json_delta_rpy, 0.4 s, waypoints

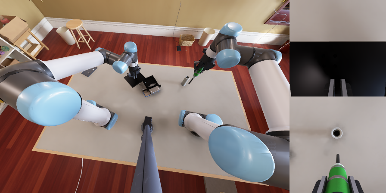R 400 -320 297, 3 0 -100, 0 -100 0, 31. L 396 156 162, 0 1 -100, 72 -70 -1, 7. Camera -100 7 842, 42 5 -91, 12 -99 0

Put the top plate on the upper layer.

{"right": {"position": {"x": 0.0, "y": -0.2, "z": 0.6}, "rotation": {"roll": 0.2, "pitch": 0.1, "yaw": 0.0}, "grip": 0.00}, "left": {"position": {"x": 33.7, "y": -142.1, "z": -10.7}, "rotation": {"roll": -0.8, "pitch": -0.1, "yaw": -12.2}, "grip": 0.00}}
